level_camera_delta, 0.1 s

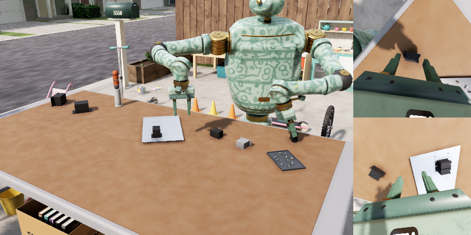R 10 530 1386, 0 100 0, -100 0 -8, 50. L 504 617 1343, 35 94 -2, -4 -1 -100, 59. Base. Camera 662, -1 37 93, 100 3 0

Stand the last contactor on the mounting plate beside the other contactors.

R500500500 L506516499500500500500 B500500500
